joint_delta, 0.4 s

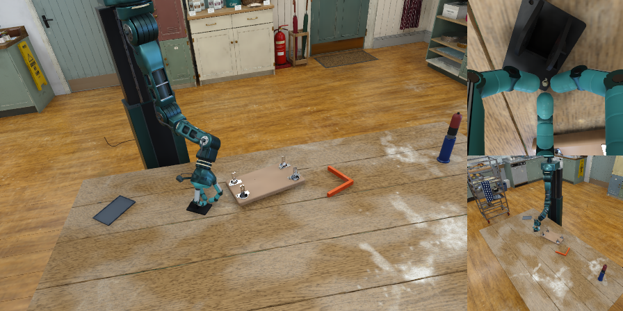R joints -13 2 84 -45 -75 -97, 433 -7 17, 9 -7 -99, -48 87 -11, 14, tips 0 -15 137, 14 8 136, -13 8 136. Torso joints 755. Base. Camera 1337 -311 870, -74 37 -56, 51 85 -11

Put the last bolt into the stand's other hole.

R512506516525484466500t500500500i500500500m500500500 B500500500
